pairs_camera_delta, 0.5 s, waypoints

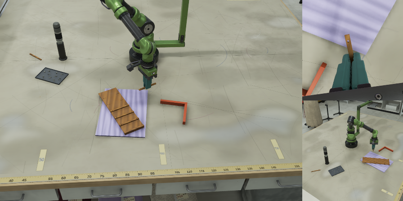R -19 -75 1556, -2 72 69, -53 -59 61, 7. Camera 1079, 2 -73 -68

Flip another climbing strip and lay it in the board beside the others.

position x=-123 y=+39 z=-38 rotation rx=-0.5 ry=+1.2 rz=+1.5 grip=-7
